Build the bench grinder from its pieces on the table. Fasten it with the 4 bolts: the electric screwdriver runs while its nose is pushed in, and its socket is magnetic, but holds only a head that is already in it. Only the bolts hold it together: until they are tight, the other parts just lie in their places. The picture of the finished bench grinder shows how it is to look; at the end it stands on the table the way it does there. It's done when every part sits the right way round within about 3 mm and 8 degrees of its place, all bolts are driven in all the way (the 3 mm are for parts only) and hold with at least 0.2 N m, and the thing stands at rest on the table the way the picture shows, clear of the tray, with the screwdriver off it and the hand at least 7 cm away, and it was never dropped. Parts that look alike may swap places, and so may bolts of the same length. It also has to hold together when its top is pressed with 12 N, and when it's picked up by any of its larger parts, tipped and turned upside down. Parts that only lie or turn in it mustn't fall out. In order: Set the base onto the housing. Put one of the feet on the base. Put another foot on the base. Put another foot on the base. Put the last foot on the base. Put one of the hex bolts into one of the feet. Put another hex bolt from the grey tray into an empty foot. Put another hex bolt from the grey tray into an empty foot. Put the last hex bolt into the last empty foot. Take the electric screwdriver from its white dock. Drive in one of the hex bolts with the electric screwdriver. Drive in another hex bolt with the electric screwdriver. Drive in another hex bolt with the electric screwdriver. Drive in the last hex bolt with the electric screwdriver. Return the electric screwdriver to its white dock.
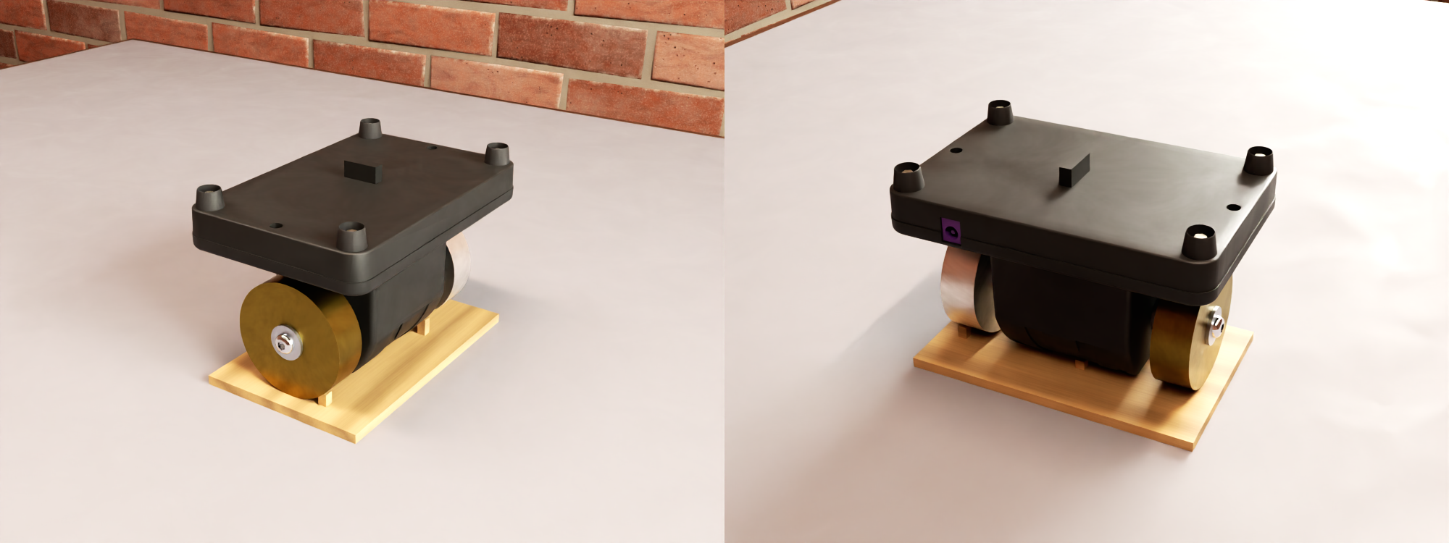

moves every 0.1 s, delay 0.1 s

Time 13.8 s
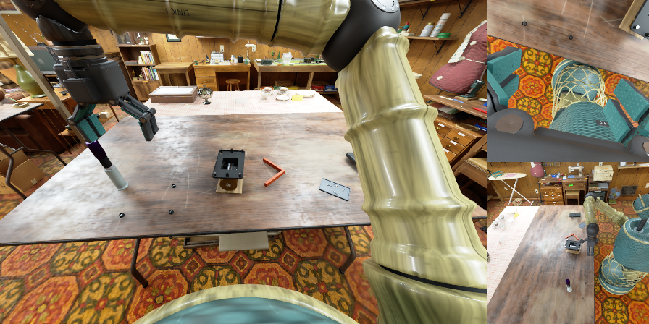C539 R431548331500600500600500505112e550502342

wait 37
B500500499
R503500502500501500500 B500500489
R511500506500503500500 B500500471
R523499512500505500500 B500500456
R527499513500506500500 B500500449
R518500509500504500500 B500500453
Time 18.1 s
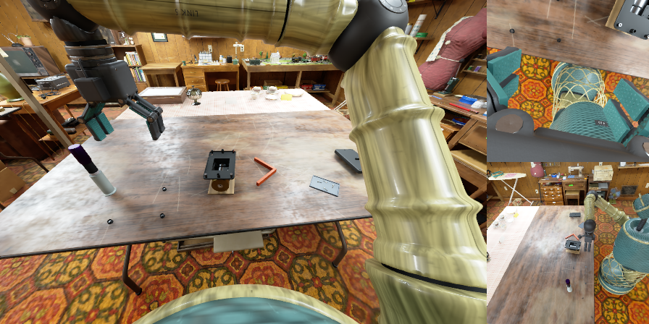C539 R437548335500600500600500500112e561503341

R502500501 B500500467
R486500493500497500500
R476500488500494500500
R476501488500495499500
R485500492500497500500
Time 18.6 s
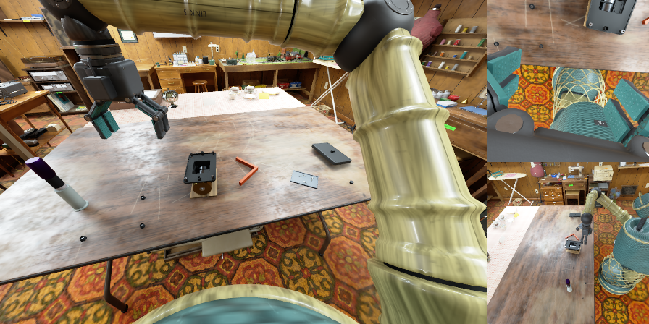C539 R434548333500600500600500503112e552503342

R494499496
R498500498500499500500
hold
hold
hold
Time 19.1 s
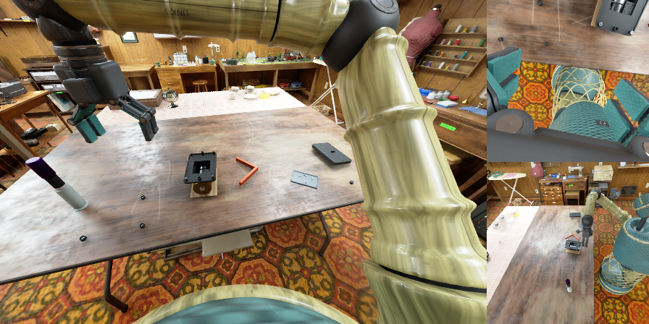C539 R431548331500600500600500505112e550502342

hold
hold
hold
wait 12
Re500496502
hold
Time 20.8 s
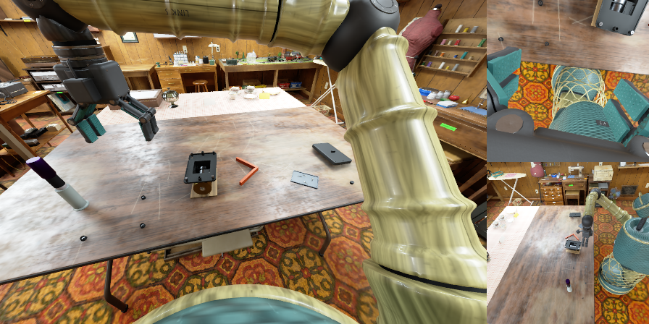C539 R431548331500600500600500505112e550503342

R500501500e500493503
hold
Re500492503
Re500492504
Re500490504
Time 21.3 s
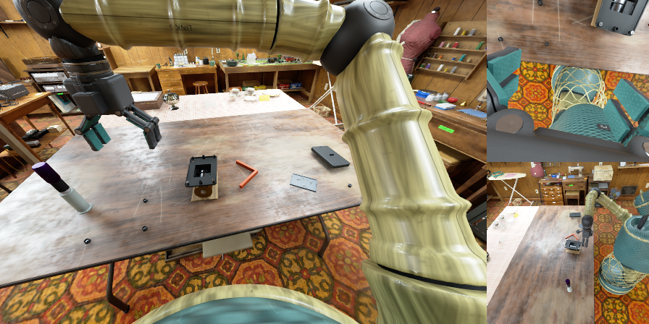C539 R431554332500600500600500505112e550506344

R500501499e500491504
Re500490504
Re500489505
Re500489505
Re499488505
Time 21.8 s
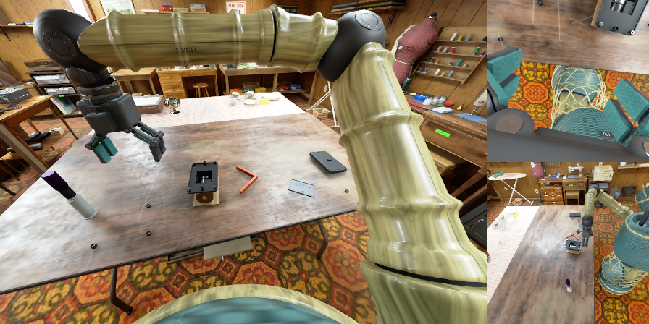C539 R431565331500600500600500505112e550509347

Re499488505
Re499487505
Re499487505
Re499487505
Re499487505
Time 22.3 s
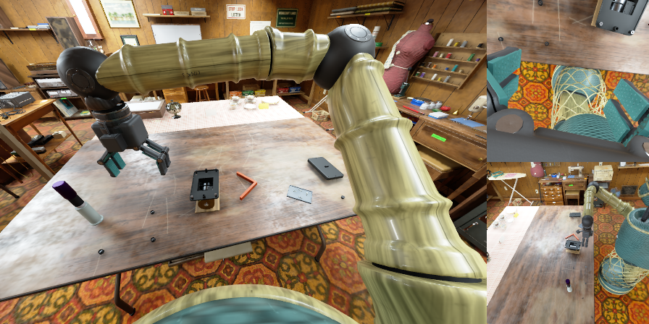C539 R431575331500600500600500505112e550514349

Re498487505
Re498486505
Re498486505
R500500500e498486505
Re498486505
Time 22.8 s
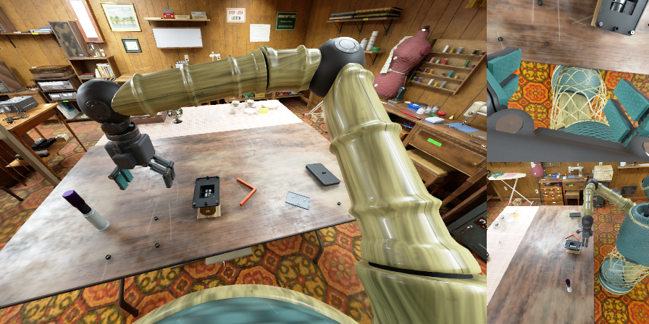C539 R431589331500600500600500505112e549518352

Re498487505
Re497487505
Re497487505
Re497488505
Re497488505
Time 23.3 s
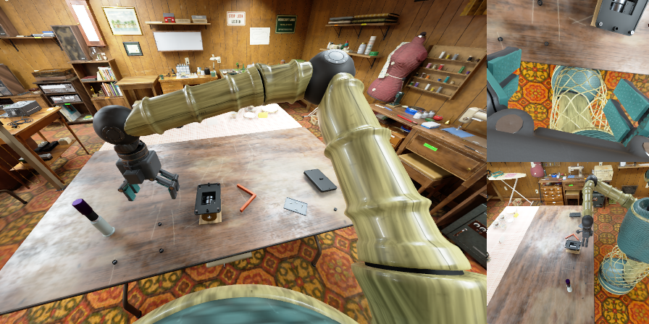C539 R431601331500600500600500505112e547524355

Re497488504
Re497489503
Re497490503
hold
R500499500e497491503
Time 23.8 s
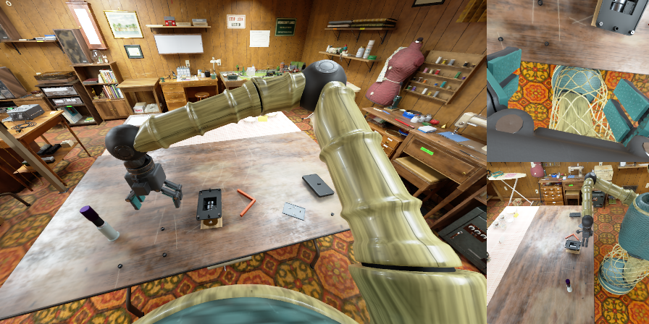C539 R431611331500600500600500505112e546528356

Re497490503
hold
Re497493503
hold
Re498492503
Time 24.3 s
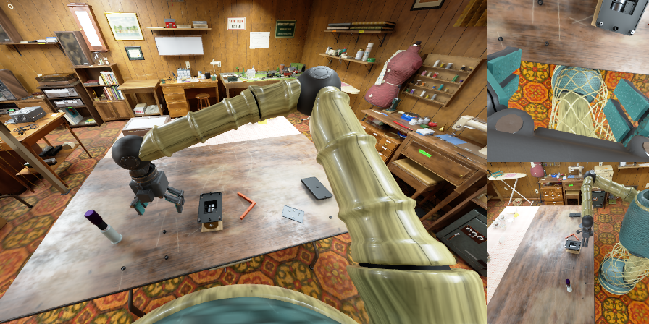C539 R431618331500600500600500505112e545531357

hold
R499498500
Re499497501
hold
R500499500
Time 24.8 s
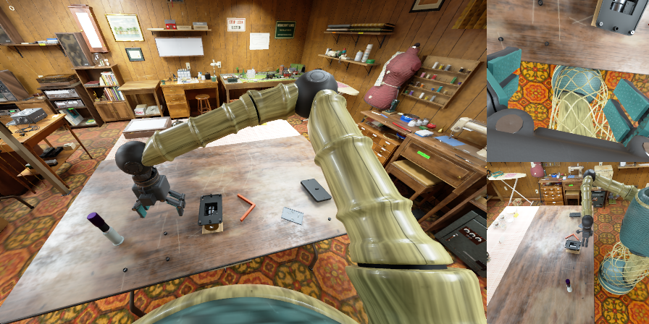C539 R431622331500600500600500505112e544534358

hold
hold
hold
hold
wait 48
R499500503
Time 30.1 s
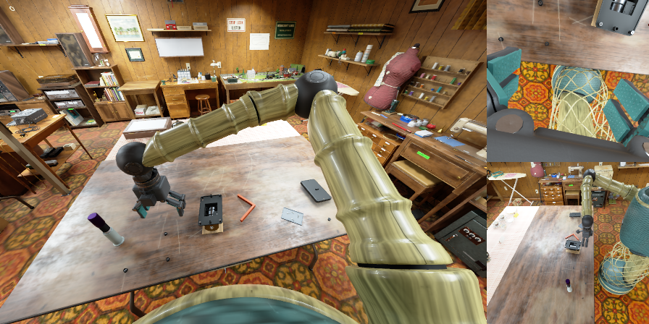C539 R431622331500600500600500505112e544533358

R497500508
R497501518500501500460
R498502530500503500460
R504503539500506500460
R512504544500509500460
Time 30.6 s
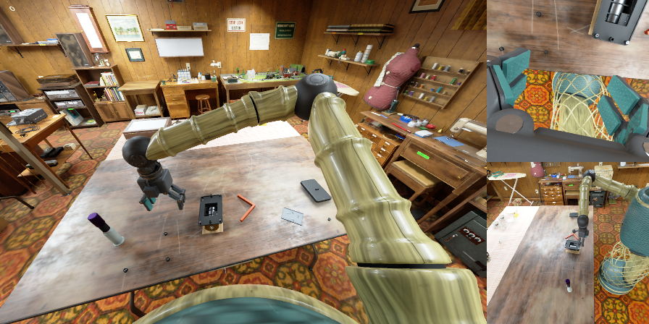C539 R430623342500600500600500502084e545535359

R520505545501513500460
R527507544502518500460
R531507540501522500480
R535506539501525500500
R536506537501528500500
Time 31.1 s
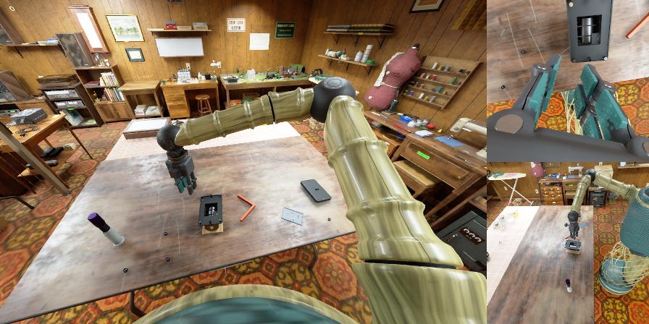C539 R446626368500600500594500465030e562537360

R536506532501529499500
R535507529501530499500
R535507529501530499500
R536507528501529499500
R538506527501530499500
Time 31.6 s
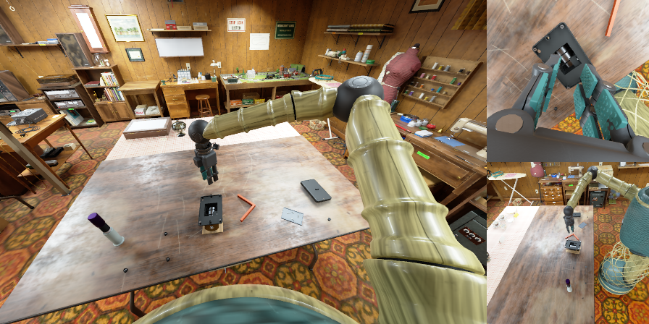C539 R466630384502600501560500420030e576536357

R538506525501530499500
R538506524501529498500
R538507524500529498500
R538508525500530499500
R539508524501530499500
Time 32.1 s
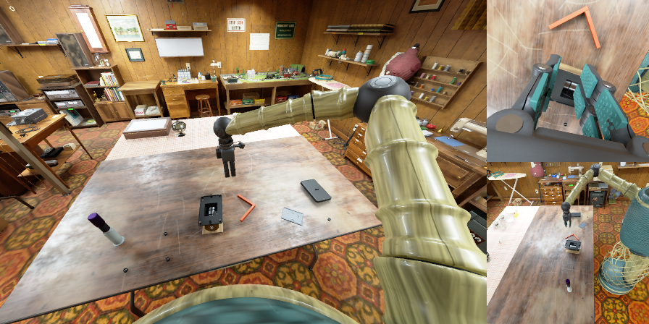C539 R485634397504600500513499401030e586536355

R540508522500530499500
R540508521500530499500
R541509520500530499500
R540509520500529498500
R541510520500529498500
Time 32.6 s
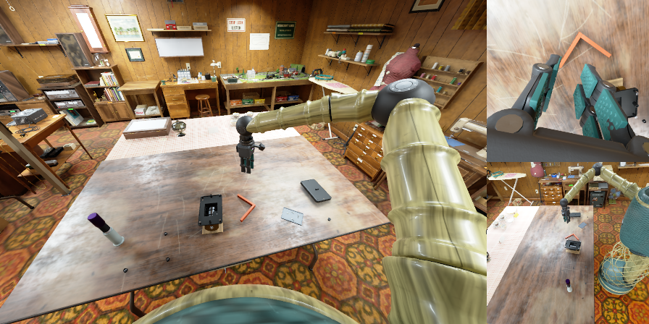C539 R507639409505600497457499410030e598537351

R540510519500529499500
R541510519500530499500
R541510517499530499500
R541511516499530499500
R540511516500530499500
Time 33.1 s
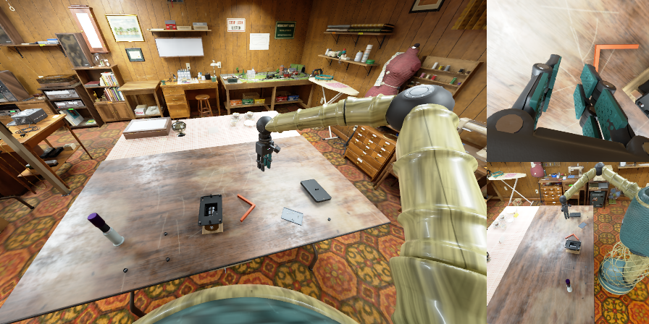C539 R532645420503600492412499453030e609540347

R542511515500530499500
R543511515499529500500
R543511515499529500500
R542511514500529500500
R542512513500530499500
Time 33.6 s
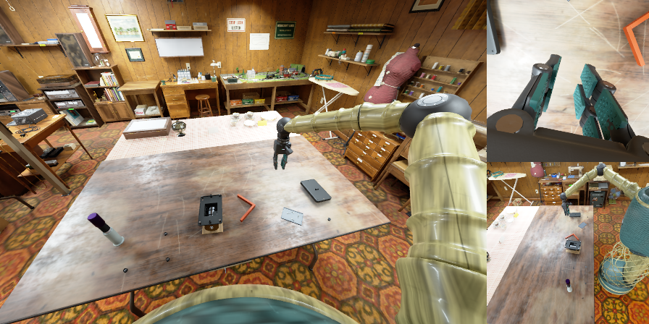C539 R553651427499600490400499502030e617543345

R542513511499530500500
R541514511499529500500
R542515510500530500500
R543516507500530500500
R544517504499529500500
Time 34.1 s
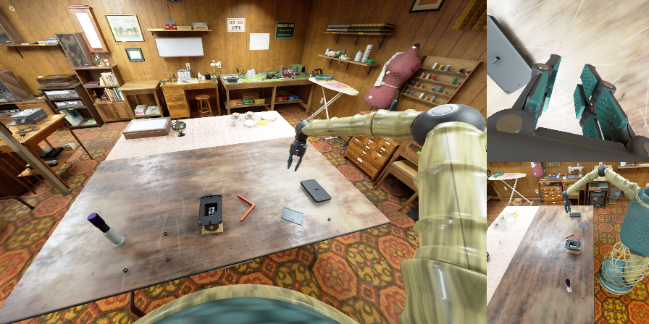C539 R576659433493599491417499556030e625548341

R545519503499528500500
R547521502500526500500
R546522499500523500500
R546524493500520500500
R543525489501515500500
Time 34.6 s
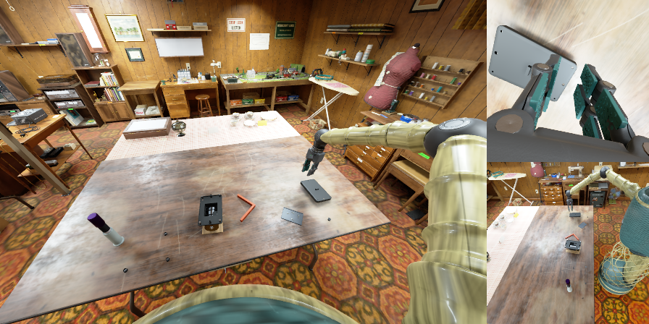C539 R604672434488599494457500590030e636556334

R538524485501511500500
R530523481500507500500
R520520483500503500500
R511513487
R504506492
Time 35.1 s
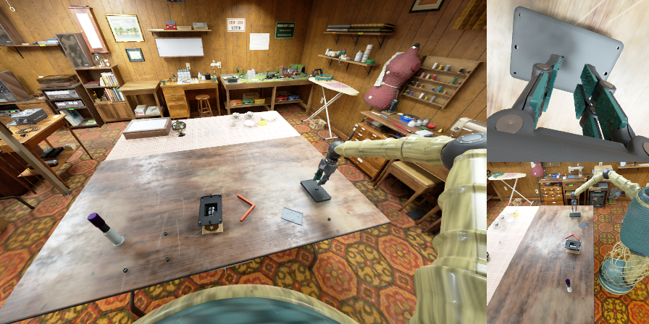C539 R618683426487599496468500595030e643561329

hold
hold
R499499500
hold
R499500500500501500500
hold
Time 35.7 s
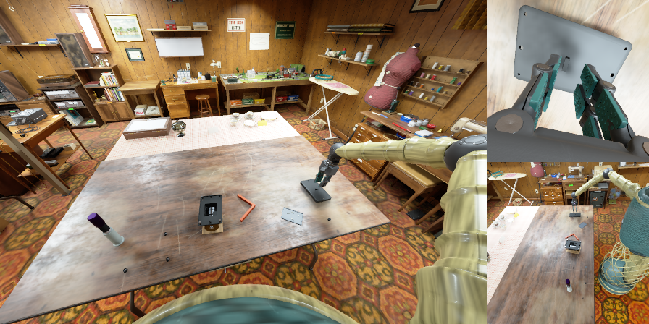C539 R619684425487599496468500595030e645561327

hold
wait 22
R499503498
R498509497500500499500
R496517496
R495521495
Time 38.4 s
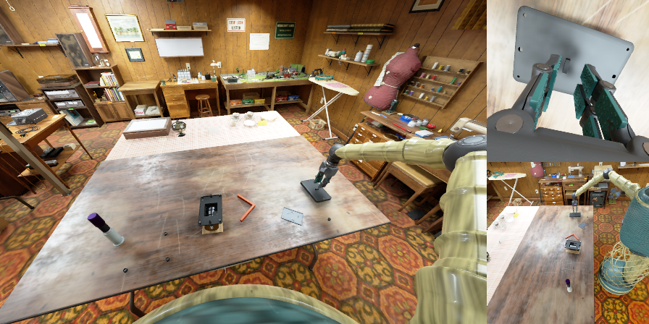C539 R619686424487599496468500595030e645562328

R496518496
R498511498
R498506499
R499503499500500500470
R499501500
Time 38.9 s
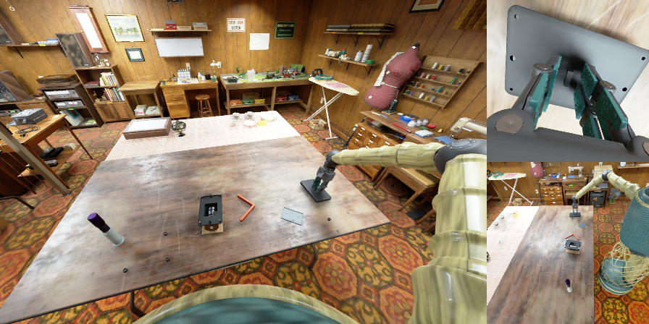C539 R617694423488599496468500595029e643566330

hold
hold
hold
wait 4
Re502503499
hold
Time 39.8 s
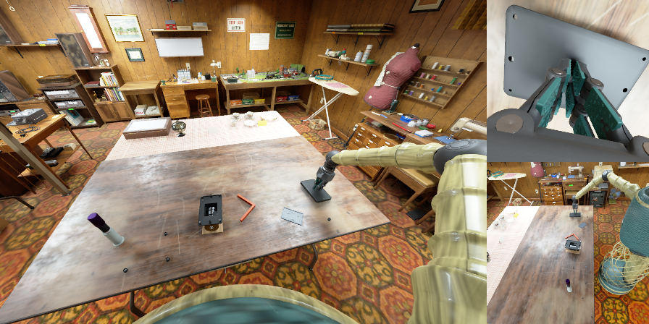C539 R617695423488599496468500595006e643566330

hold
hold
hold
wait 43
R500495499
R499489499
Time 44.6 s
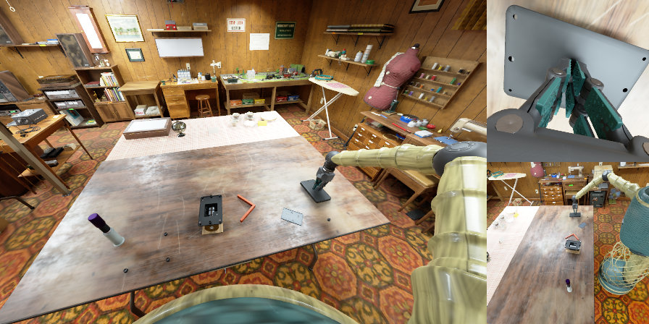C539 R617695422488599496468500595006e644567329

R496477498500499499500
R491465496500498499500
R480460492500494500500
R470461488499490500500
R462467485499484499500
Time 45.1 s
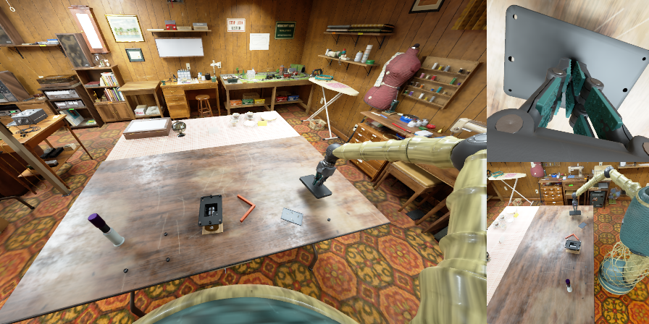C539 R611680420489599496462499593006e646559326

R457473483500479499500
R454479482500475499500
R453482480500472499500
R453486480500471500500
R454488480500470500500
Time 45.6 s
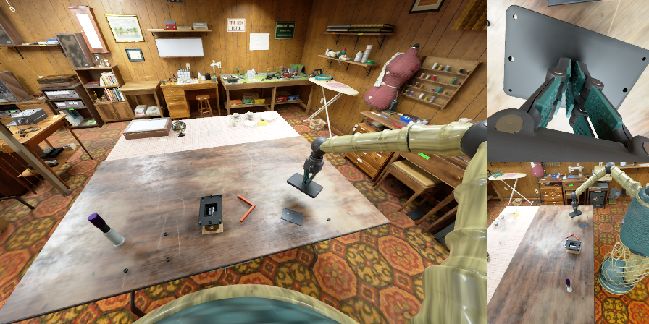C539 R585667409494600492422500563006e643547326

R453489482501470499500
R452490483501470500500
R451491482501470500500
R452492481501470500500
R451493481501470500500
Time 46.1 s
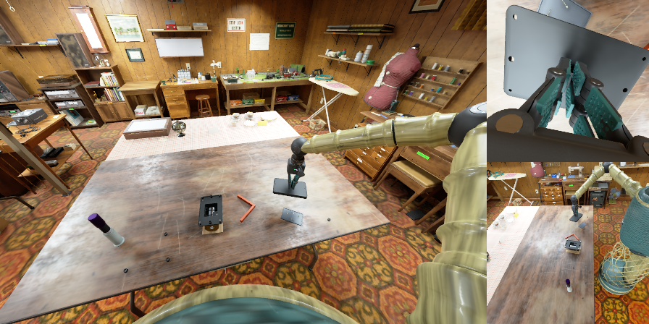C539 R559662399500600493401500510006e633541332

R452494481501471500500
R452494481501471501500e480498514
R453495481501470501500
R453496482501470501500
R452497482501470501500
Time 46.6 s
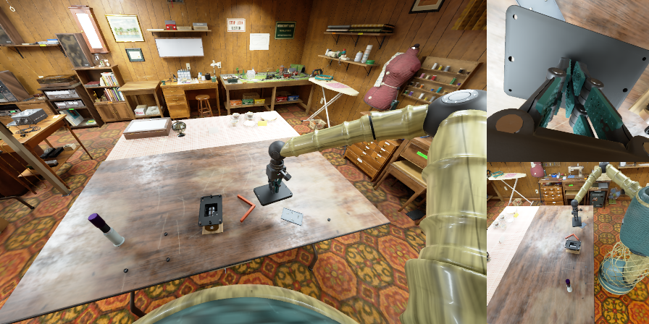C539 R533660389503600496411501455006e621539341

R451497481501470501500
R452497481501470501500
R452497482500470502500
R452499482500470502500
R452499482500471502500
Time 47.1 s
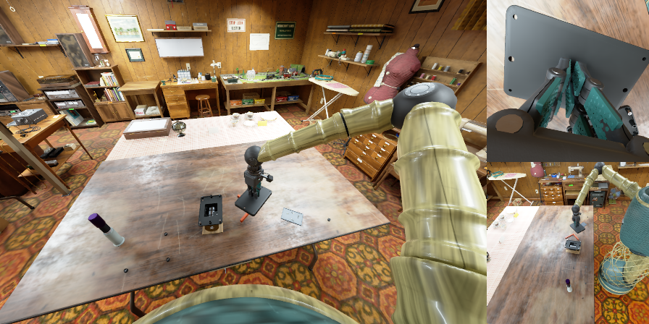C539 R510658380502600499445500416006e607538348

R453499482501471501500
R452499481501472501500
R452499479500474502500
R451500479499477502500e465509513
R452501481500482501500
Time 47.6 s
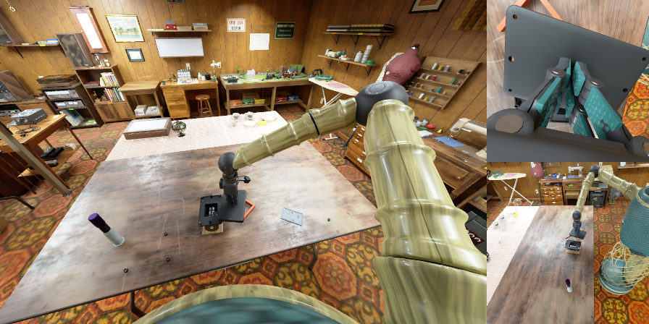C539 R481658369500600500499500400006e584540357

R456504483500488501500
R460505485500493501500
R472505489500497501500
R485505493
R494503497500500501500
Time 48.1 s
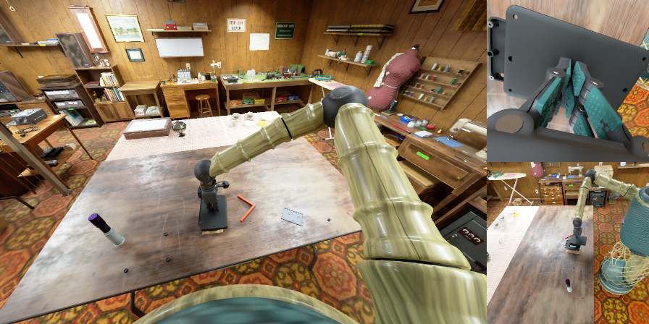C539 R463661362500600500512500401006e567543361

hold
hold
hold
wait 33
R499500502
R497501506
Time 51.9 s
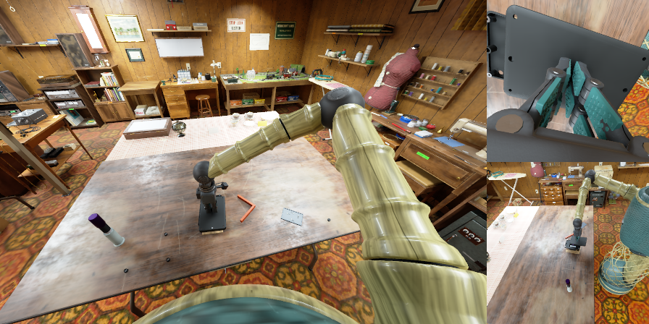C539 R462662362499600500512500401006e567544361

R494504513
R490507522
R487510528501500499500
R487514528
R490515521
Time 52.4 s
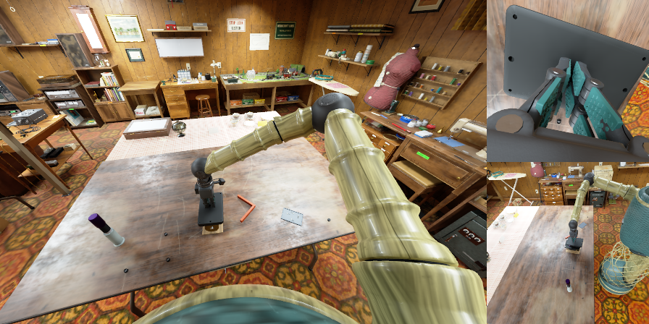C539 R457666372500600500512500401006e563548362

R496513509
R499511501
R500509499
R500507500
R499505500
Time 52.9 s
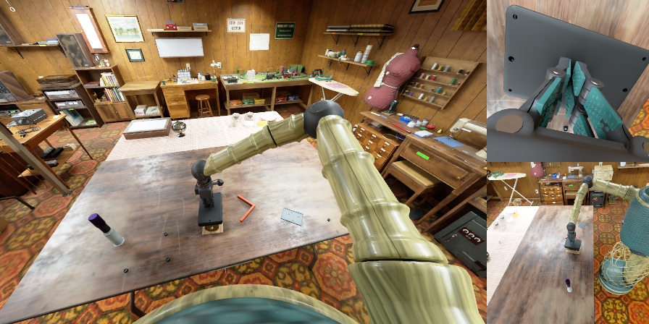C539 R456672376500600501512501401006e559553364

hold
hold
hold
hold
R500500500
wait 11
R500500500
R500501500
R500502499
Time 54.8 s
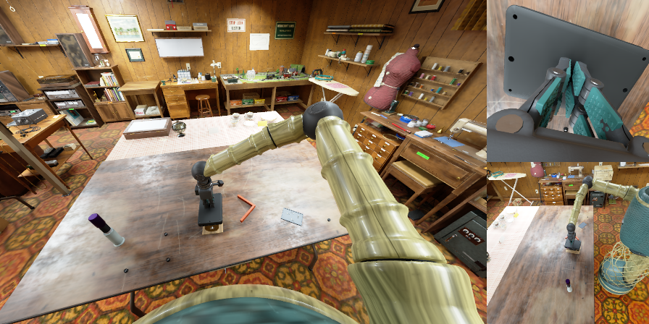C539 R456673376500600501512501401006e558554364

R500502499500500500517
hold
hold
hold
hold
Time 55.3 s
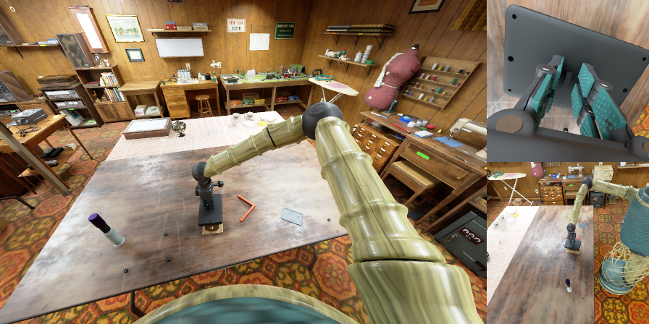C539 R456674376500600501512501401024e558555364

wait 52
R500496500
R500491500
R507484500
R517479500500500499505
R530480500500502498500
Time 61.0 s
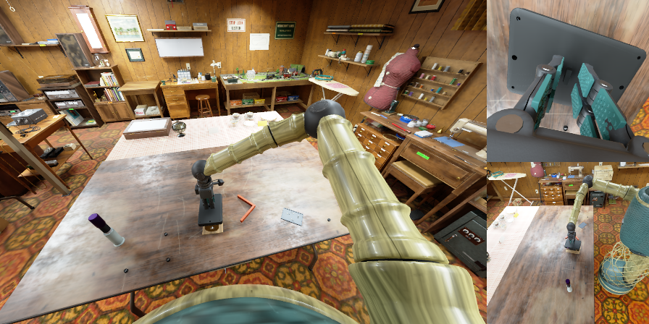C539 R458669376500600501512501401024e563550363

R543487500500504496500
R551494500500505494500
R553497500500507492500
R553498500500509490500
R553500501499511488503
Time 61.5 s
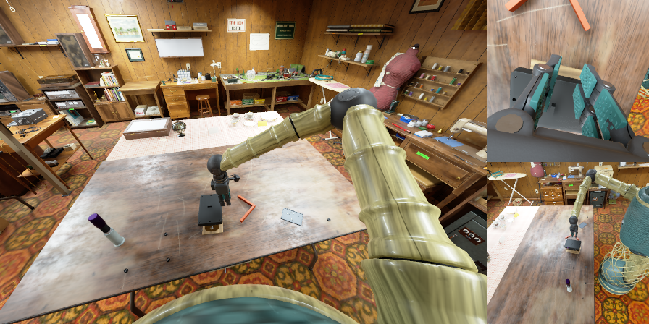C539 R483664376510599501502501400028e578541359

R553501501499512487500
R553501502499512487496
R554503502498512487500
R555506501497512487500
R553507500497511487500
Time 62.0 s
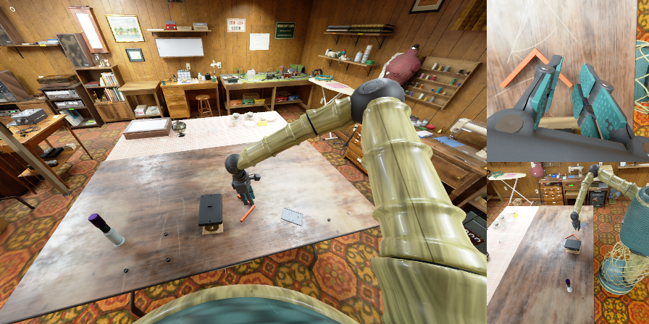C539 R512665377531595494480500402026e587537355

R552505500497511487500
R552505499496512488500
R554507499495512488500
R554509499495512488500
R553509500495512488500
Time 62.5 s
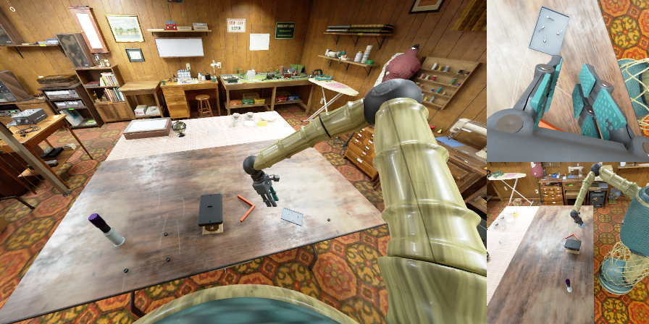C539 R541669376548585478460499409026e595538353

R552508500494511488500
R552508500493511488500
R552509500493512489500
R553510500493512489500
R553511499492511490500
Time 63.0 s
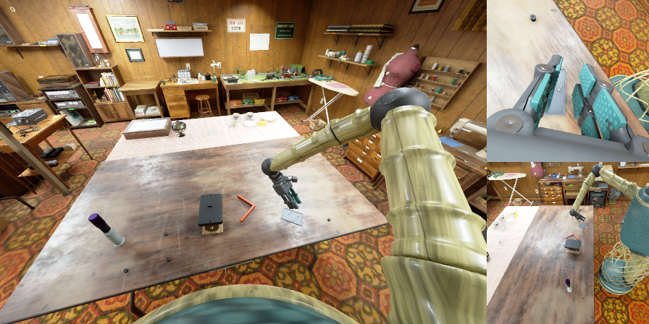C539 R570673376556571457440499420026e603544352

R551512499492511490500
R551513499492511491500
R551514500492510492500
R550516500493508493500
R549518499495507494500
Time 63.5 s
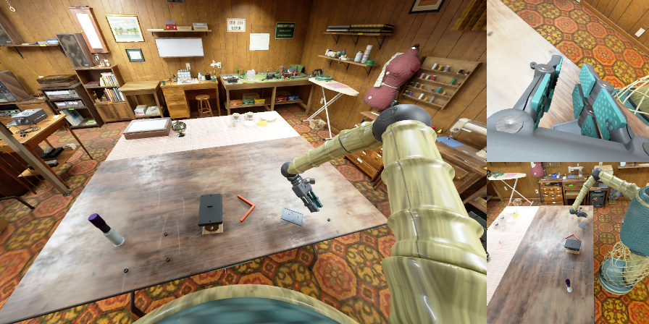C539 R598680376555553436425499434026e609556352

R542519499497505496500
R535520498498502498500
R525518498499501498500
R513514499499500499500
R504509500
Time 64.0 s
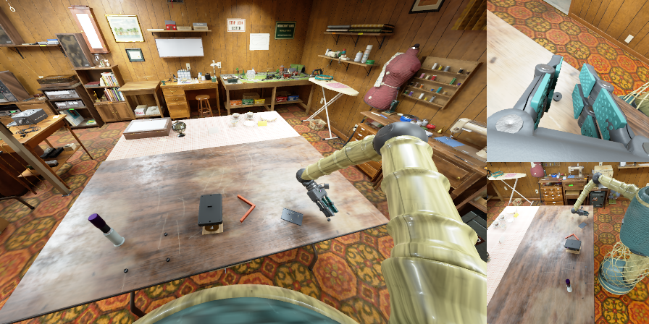C539 R617690375553547429420499440026e613565351

R500503500
hold
hold
hold
hold
